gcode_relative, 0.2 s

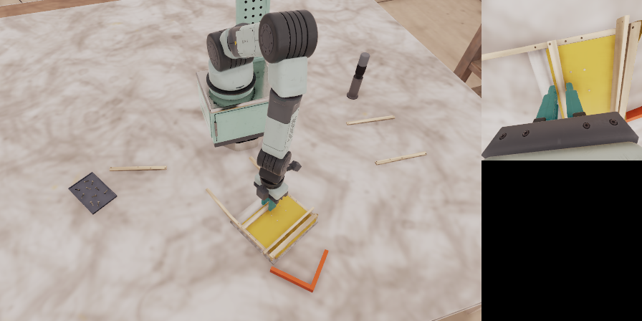R 364 -18 50, 0 0 -100, 90 44 0, 20. Camera 901 -280 1010, -59 19 -78, 30 95 0

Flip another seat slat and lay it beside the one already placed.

G91 G1 X-2.8 Y6.4 Z13.0 A0.0 B0.0 C0.0 S33.8
